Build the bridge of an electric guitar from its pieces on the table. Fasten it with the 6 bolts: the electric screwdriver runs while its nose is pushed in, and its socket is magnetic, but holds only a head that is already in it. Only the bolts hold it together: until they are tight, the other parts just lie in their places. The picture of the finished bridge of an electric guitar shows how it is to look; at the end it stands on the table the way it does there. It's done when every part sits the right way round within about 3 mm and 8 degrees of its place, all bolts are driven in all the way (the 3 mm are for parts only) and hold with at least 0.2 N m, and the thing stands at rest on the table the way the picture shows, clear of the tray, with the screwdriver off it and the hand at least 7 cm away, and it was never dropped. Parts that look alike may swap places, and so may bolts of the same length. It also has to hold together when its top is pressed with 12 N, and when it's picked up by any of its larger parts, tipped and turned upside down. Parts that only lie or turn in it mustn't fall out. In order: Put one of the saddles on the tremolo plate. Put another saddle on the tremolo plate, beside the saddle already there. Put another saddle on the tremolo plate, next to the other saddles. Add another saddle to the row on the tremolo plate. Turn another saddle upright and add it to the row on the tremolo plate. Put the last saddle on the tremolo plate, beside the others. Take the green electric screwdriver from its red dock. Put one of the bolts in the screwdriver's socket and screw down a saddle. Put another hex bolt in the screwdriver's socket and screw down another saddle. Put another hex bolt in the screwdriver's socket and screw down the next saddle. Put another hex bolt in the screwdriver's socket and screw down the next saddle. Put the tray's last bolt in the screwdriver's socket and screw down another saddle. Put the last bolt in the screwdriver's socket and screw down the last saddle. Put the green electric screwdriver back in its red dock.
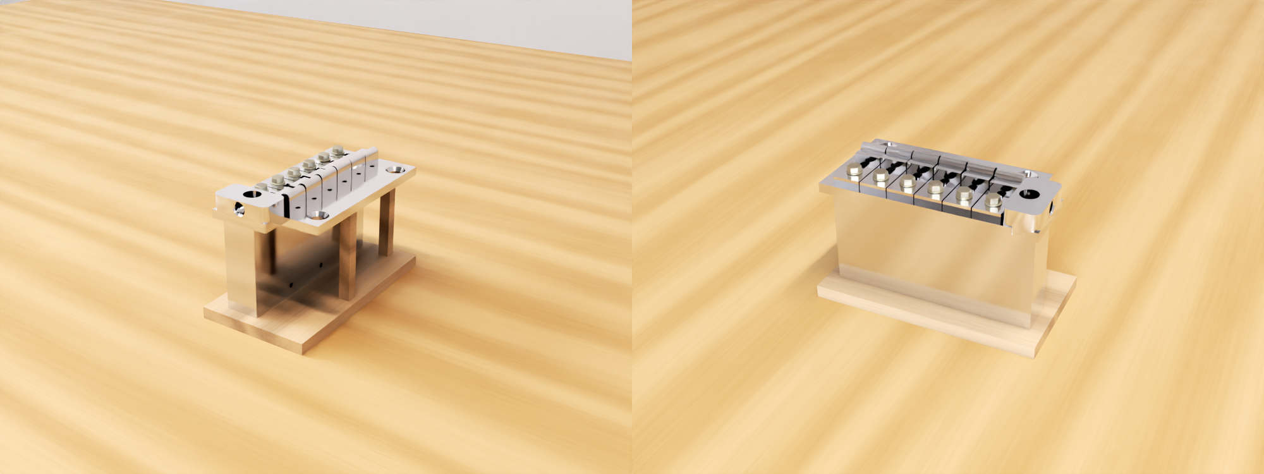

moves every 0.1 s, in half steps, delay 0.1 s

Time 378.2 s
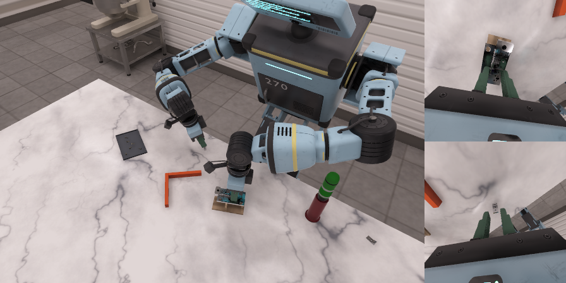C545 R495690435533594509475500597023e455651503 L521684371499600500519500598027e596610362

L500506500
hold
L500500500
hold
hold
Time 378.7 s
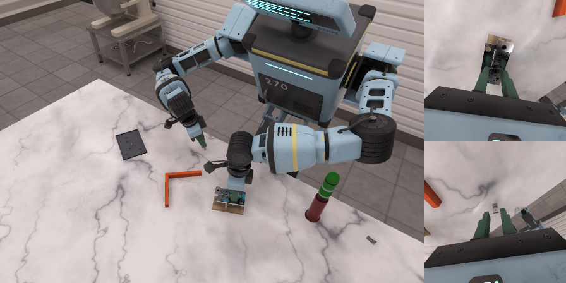C545 R495690435533594509475500597023e455651503 L521684371499600500519500598027e596610362

hold
hold
hold
hold
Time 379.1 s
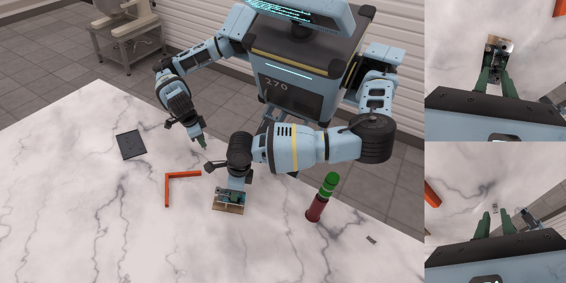C545 R495690435533594509475500597023e455651503 L521684371499600500519500598027e596610362

hold
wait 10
L500502500
hold
L497504500
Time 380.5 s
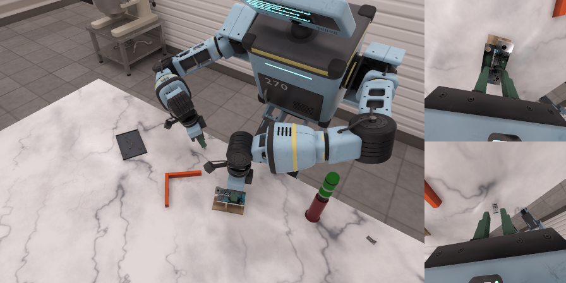C545 R495690435533594509475500597023e455651503 L521684371499600500519500598027e596610362

L497506500
L500500500
hold
hold
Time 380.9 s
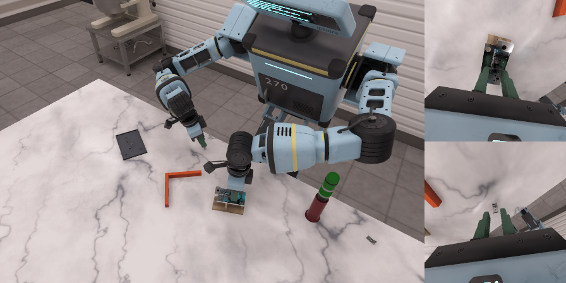C545 R495690435533594509475500597023e455651503 L521684371499600500519500598027e596611362

hold
hold
hold
hold
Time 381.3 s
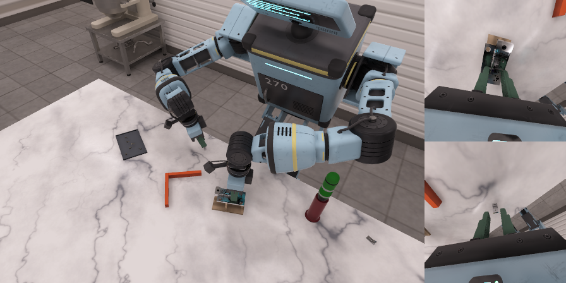C545 R495690435533594509475500597023e455651503 L521684371499600500519500598027e596610362

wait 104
L498500501
L500498503
L500500500
hold
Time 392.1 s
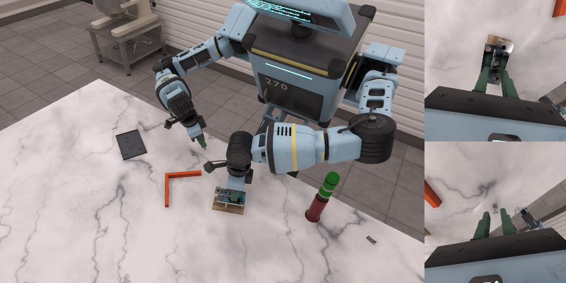C545 R495690435533594509475500597023e455651503 L521684371500600500519500598027e596610362

hold
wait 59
L501500502
L501498502
L501498502
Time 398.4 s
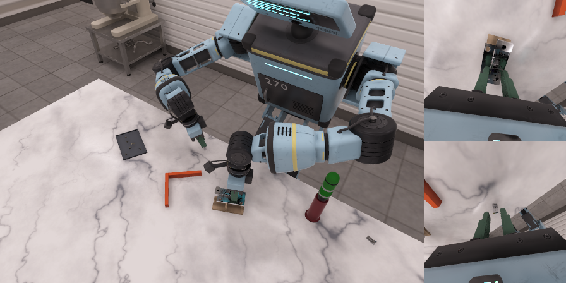C545 R495690435533594509475500597023e455651503 L521684371499600500519500598027e596610362

L501500502
L501502502
L498504501
hold
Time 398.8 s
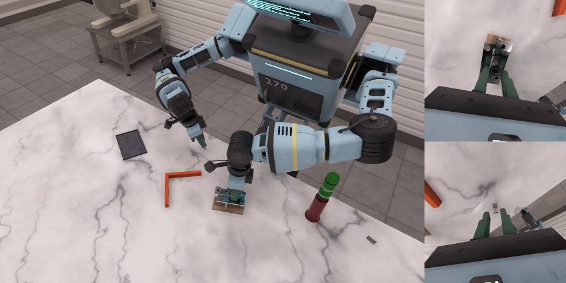C545 R495690435533594509475500597023e455651503 L521684372499600500519500598027e596610362

L500500500
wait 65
L498500501
hold
L498502501
hold
L500502500
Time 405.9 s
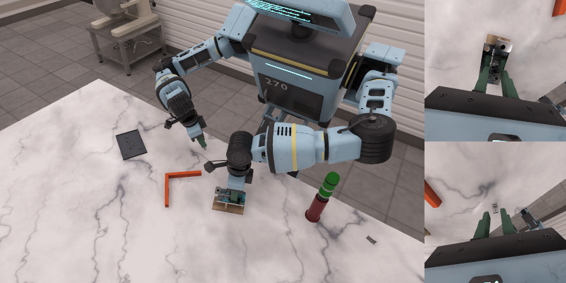C545 R495690435533594509475500597023e455651503 L521685372500600500519500598027e596611362

L500502500
L500504500
hold
L500500500
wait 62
L502500499500500500515
L502500499500500500508
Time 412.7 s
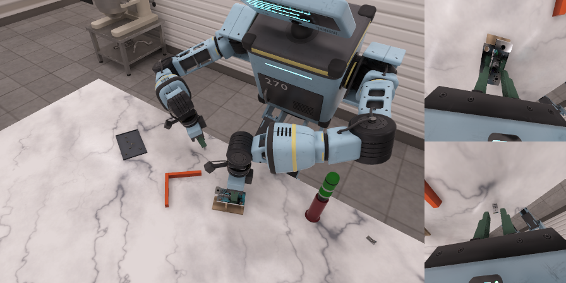C545 R495690435533594509475500597023e455651503 L521685372499600500519500598027e596611362

hold
hold
hold
L499496498
L499492498
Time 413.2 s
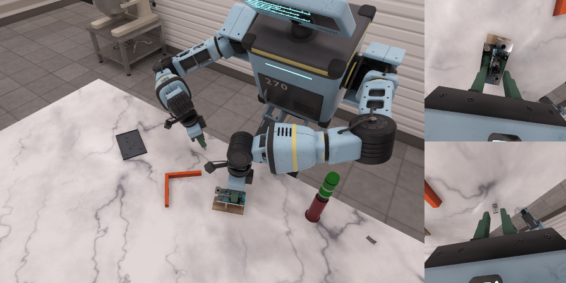C545 R495690435533594509475500597023e455651503 L521685372499600500519500598035e596611362

L498488501
L500486500
L500488500
L500494500
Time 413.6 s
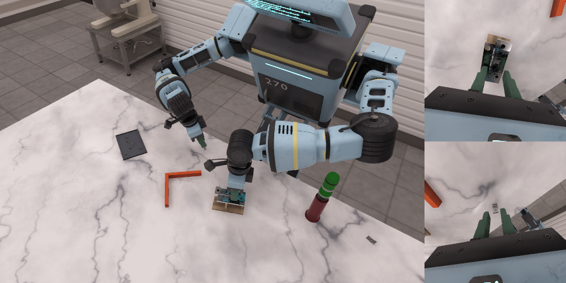C545 R495690435533594509475500597023e455651503 L521682372499600500519500598035e596610362

L500498500
hold
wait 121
R500506500
R503516500
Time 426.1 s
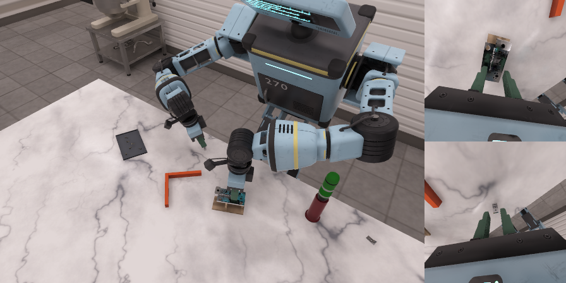C545 R495690435533594509475500597023e455651503 L521682372499600500519500598035e596609362

R504524502
R503528503
R501528504
R500524503
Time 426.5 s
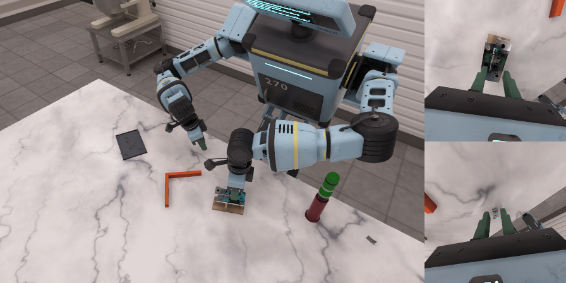C545 R495695435533594509475500597023e456653504 L521682372499600500519500598035e596609362

R500516500
R499510498
hold
hold
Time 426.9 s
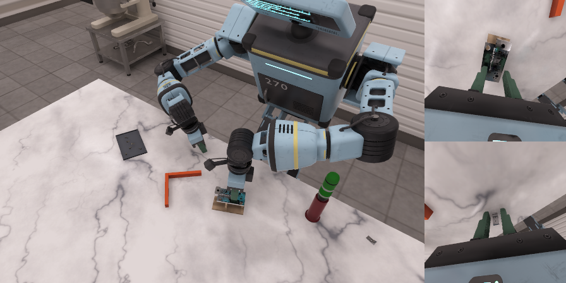C545 R495698435533594509475500597023e456655504 L521682372499600500519500598035e596609362

R502500499500500500476
hold
hold
hold
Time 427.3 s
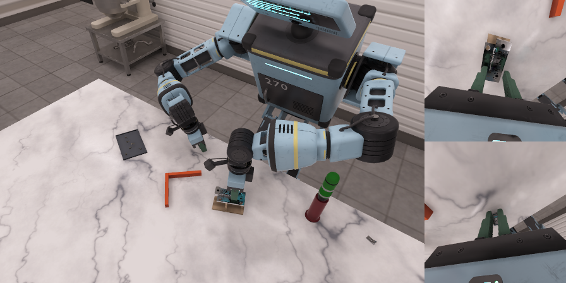C545 R495698435533594509475500597012e456655504 L521682372499600500519500598035e596609362

hold
R500496500
R500492500
R500488500
R498488501
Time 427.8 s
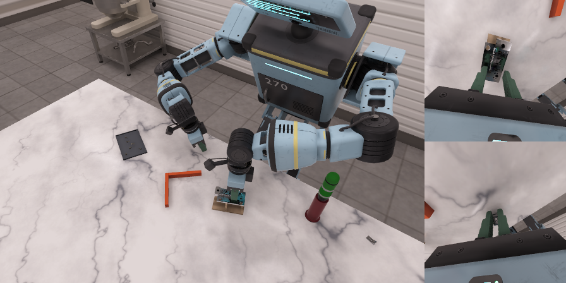C545 R495697435533594509475500597011e456654504 L521682372499600500519500598035e596609362

R498488501
R499490498
hold
hold
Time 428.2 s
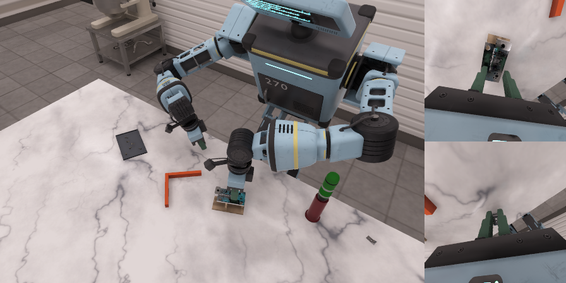C545 R495695435533594509475500597011e456654504 L521682372499600500519500598035e596609362

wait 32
L500498500
R502496499498498501500 L500496500
R503490495494498505500 L502492499500500500505
R507490484483494511500 L511488488500498500500
R512492474474488519500 L521484475500496500497
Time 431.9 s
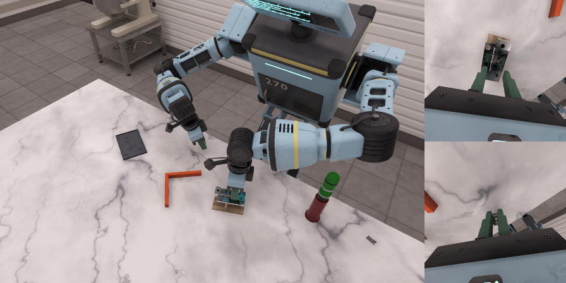C545 R495694434532595507474501597011e456653503 L521681371499600500519500598040e596609362

R521498462464482529500 L536484455500492500500
R524502454456478538500 L549484437500486500500
R525502448456476544500 L561490424500484500500
R524500447457476548500 L568494418500482500500
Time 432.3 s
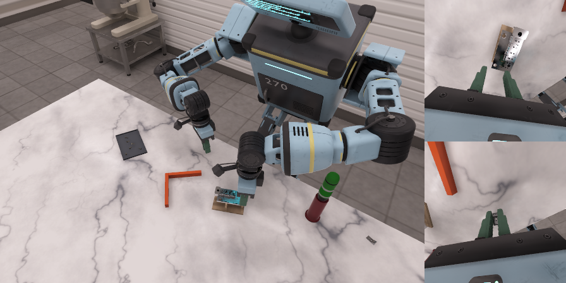C545 R498693428516598489463516592011e457654501 L527678364499600500514500599037e605607359

R524496447458476550500 L569494420500482500500
R525494448461478553500 L570490424500482500500e562492488
R525492448463480556500 L571492432500482500500
R525492448467482558500 L568496438500482500500
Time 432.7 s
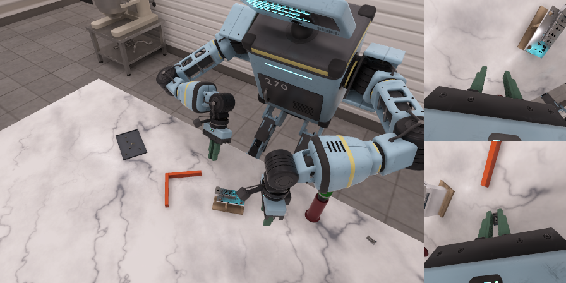C545 R504693415482588456437524574011e460659493 L543676345499600500499500600037e619607355

R525492451470484558500 L569500446500482500500
R523494455473486556500 L573504453500482500500
R518502465480490545500 L578508462499482498500
R512510474485496533500 L581510472499482498500e567498502
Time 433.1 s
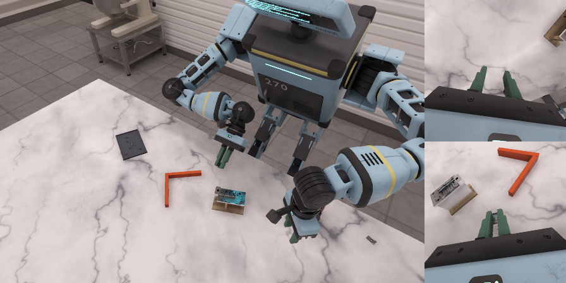C545 R509692406459566437422511562011e467663480 L557676334499600500487500599037e633607354

R505518488491498518500 L586512481500484500500
R500520497 L590514490500484500500
R498514501 L592520499502482499500
R500506500 L595520505502482499500
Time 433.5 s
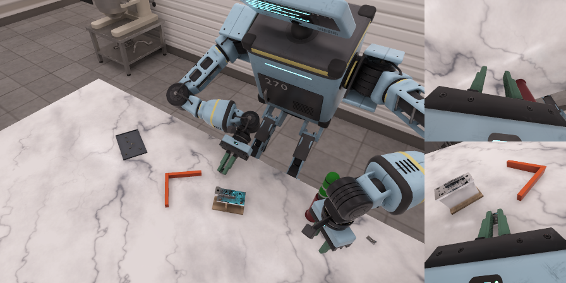C545 R511694402449550430419500559011e471665476 L575678329499600500475500597037e649608355

R500502500501500502500 L598524512500482500500
L599526520500482500500
R500500500 L598528525502482499500
L598530528502482499500
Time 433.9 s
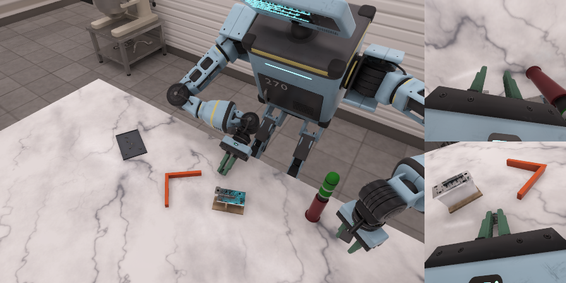C545 R511696402449550430419499559011e471665476 L599683331499600500460500592037e668612361

L595532531500484500500
L588534534500484500500
L571532530500486500500
L551528521502492499500
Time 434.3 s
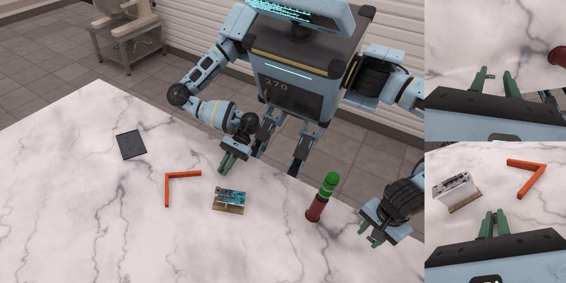C545 R511696402449550430419499559011e471665476 L617689337499600500450500587037e686616372

L527522511502496499500
L511514504
L503508500
hold
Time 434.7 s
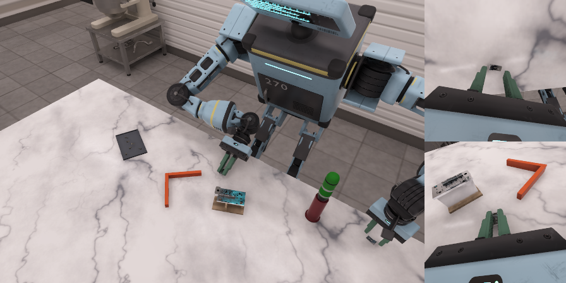C545 R511696402449550430419499559011e471665476 L626695341499600500445499583037e691618377

hold
hold
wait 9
R500504500
R502506499
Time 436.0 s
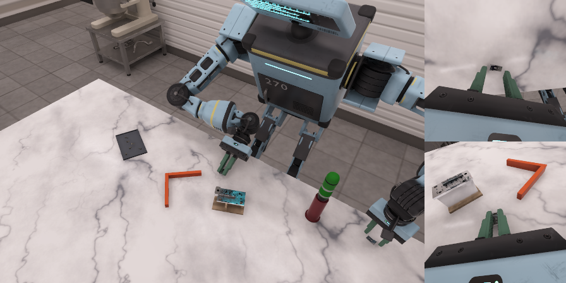C545 R511696402449550430419499559011e471665476 L626695341499600500445499584037e691618377

R502506499
R500504500
R498504501
hold
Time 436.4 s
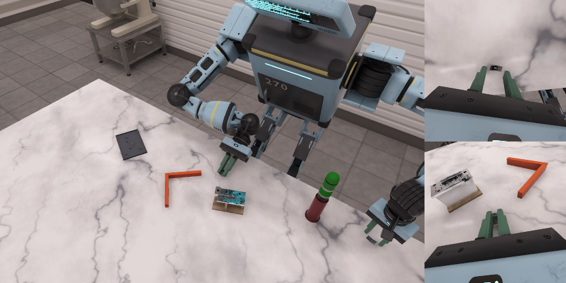C545 R511697401449550430419499559011e472665476 L626695341499600500445499584037e691618377

R499502498
R499504498
R500500500
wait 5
R499500498500500500514
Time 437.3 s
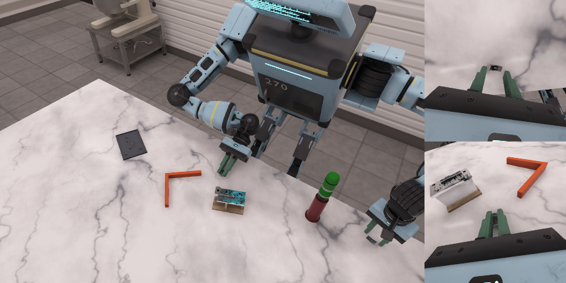C545 R511697402449550430419499559011e471665477 L626695341499600500445499584037e691618377

R499500498500500500510
hold
hold
hold
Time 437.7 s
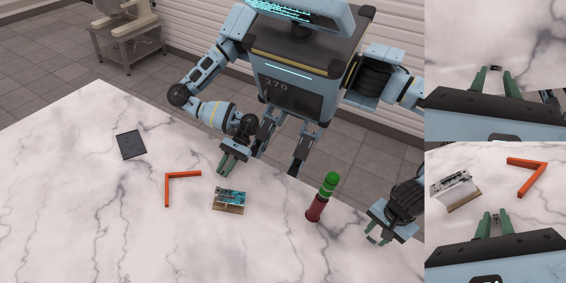C545 R511697401449550430419499559021e471665477 L626695341499600500445499584037e691618377

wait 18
R500498500
R500494500
R500490500499500498500
R500488500499502496516
R500488500501508486500
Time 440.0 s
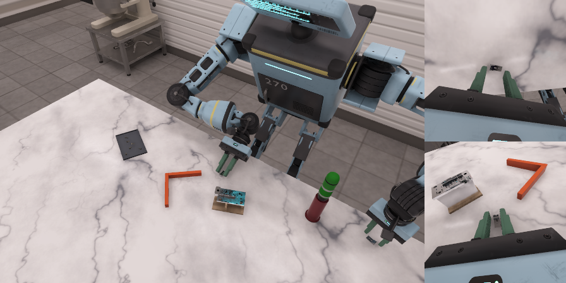C545 R511696401449550430419500559021e471665477 L626696341499600500445499584037e691618377

R501492502502514475500
R503498503502522462500
R504500502503530451500
R503502500505536447500
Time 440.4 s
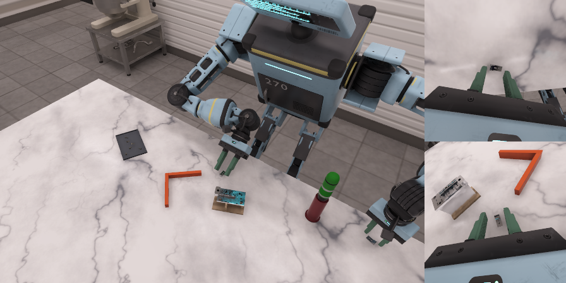C545 R511694402453562437429516569037e472667477 L626695341499600500445499584037e691618377

R503504500506540448500
R504504502508544450500
R504502502511546450500
R504502502512548451500
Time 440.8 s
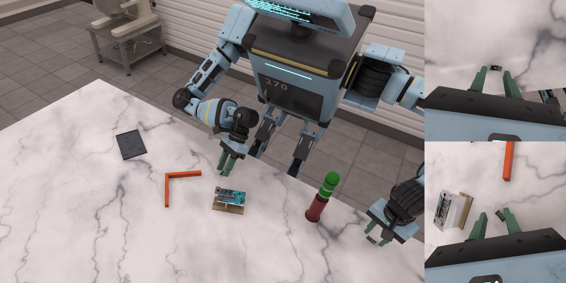C545 R512695402463579452459533585037e477672478 L626695341499600500445499584037e691618377

R504502502513550456500e529516484
R504502502517552460500e512496474
R504502502519554463500e496478470
R503502500522554467500e487468469
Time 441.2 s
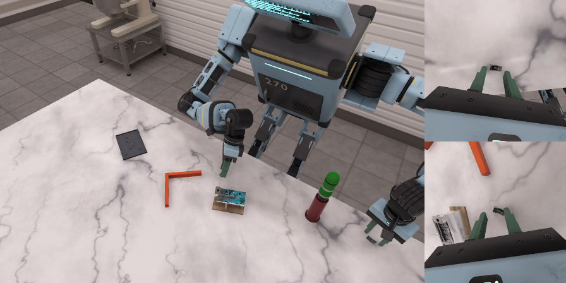C545 R513695402478594472505530595037e482675474 L626696341499600500445499584037e691618377

R501504502523554468500e486466473
R501502502522548474500e485468479
R501500502518540480500e486472483
R501500502511526488500e491480489
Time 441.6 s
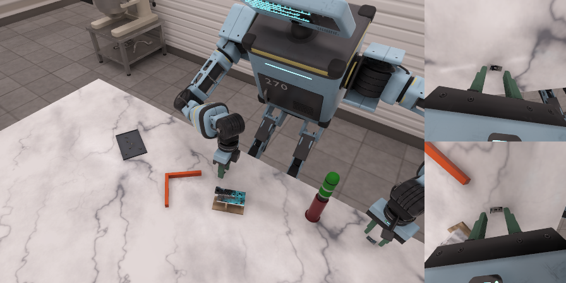C545 R514696403496600495550506586037e479668468 L626695341499600500445499584037e691618377

R500500500508514494500
R500500500503506497500e497494497
hold
R500500500500500500500
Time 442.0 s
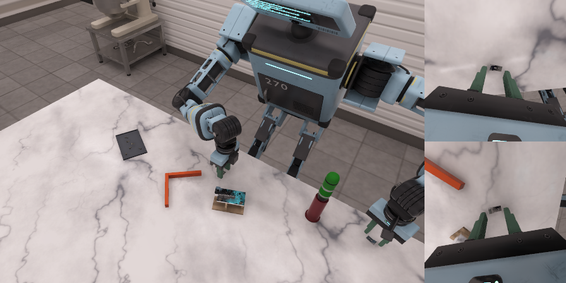C545 R514696403500600500559500581037e478665467 L626696341499600500445499584037e691618377

hold
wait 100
R501504502e496496501
R501508502
R500510500e491492502
